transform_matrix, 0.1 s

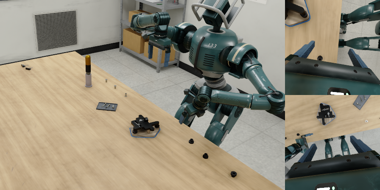R 415 -27 363, 0 0 -100, 0 -100 0, 110. L 337 171 103, -16 -42 -89, -98 13 11, 110. Base. Camera 1401 1041 948, -57 -67 -48, -78 62 6
right matrix: 1.000 0.001 0.001 0.415 0.001 -1.000 0.001 -0.027 0.001 -0.001 -1.000 0.363; gripper: 0.110
left matrix: -0.069 -0.985 -0.160 0.337 -0.897 0.132 -0.421 0.171 0.436 0.115 -0.893 0.103; gripper: 0.110
base: 0.000 0.000 0.000

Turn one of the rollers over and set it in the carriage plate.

right matrix: 1.000 0.001 0.001 0.415 0.001 -1.000 0.002 -0.028 0.001 -0.002 -1.000 0.363
left matrix: -0.198 -0.974 -0.113 0.349 -0.943 0.220 -0.249 0.197 0.267 0.057 -0.962 0.093
